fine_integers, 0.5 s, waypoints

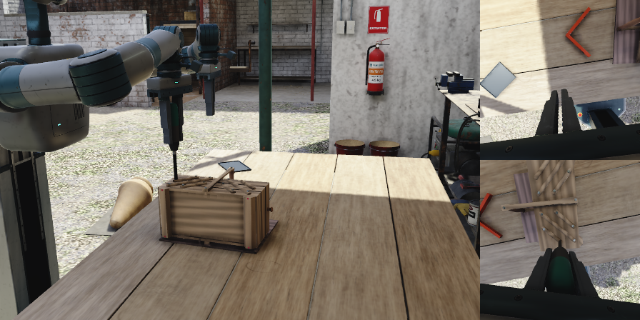R 481 -71 1039, 0 0 -100, -34 -94 -1, 32. L 468 323 1043, -1 0 -100, -1 -100 0, 7. Base. Camera 962 -1292 1329, -23 94 -26, 97 23 -2
48074,-7137,103861,-30877,5478,-58,3233,46781,32271,104324,-31375,136,106,721,0,0,0

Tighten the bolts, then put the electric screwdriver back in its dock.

47893,-9196,106049,-30875,5486,-11,2250,46862,32263,104302,-31373,135,110,861,2,-6,-3
